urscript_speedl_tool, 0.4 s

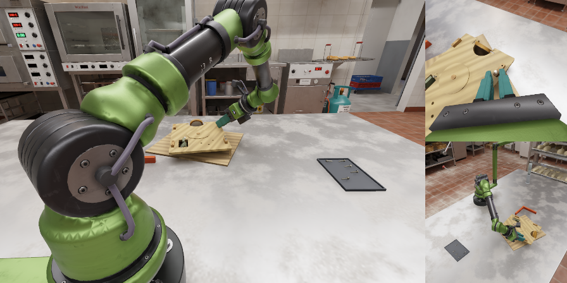R 31 260 723, -62 64 46, 61 2 79, 16. Camera 314, -1 43 90, 100 1 0

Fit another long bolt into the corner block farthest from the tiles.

speedl(in_tool([0.001, 0.000, 0.000, 0.00, -0.04, 0.01]), a=5)
rq_move(224)
